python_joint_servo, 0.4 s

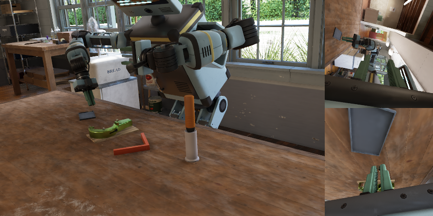R joints 137 66 -122 126 -82 44 143, 428 -211 833, 10 49 -87, -99 5 -9, 8. L joints 147 60 -123 89 17 68 -10, 534 224 1103, -2 -100 0, 0 0 100, 38. Torso joints 351. Base. Camera 1262 1144 1264, -67 -68 -30, -70 71 -7
right.servo_j([2.392, 1.152, -2.132, 2.198, -1.424, 0.772, 2.492])
right.gripper.move(0.008)
left.servo_j([2.563, 1.048, -2.147, 1.547, 0.300, 1.178, -0.183])
left.gripper.move(0.038)
torso.move(0.351)
base.move(0.000, 0.000, 0.000)

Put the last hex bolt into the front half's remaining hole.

right.servo_j([2.419, 0.976, -2.099, 2.330, -1.868, 0.781, 2.660])
right.gripper.move(0.000)
left.servo_j([2.560, 1.048, -2.145, 1.546, 0.302, 1.180, -0.189])
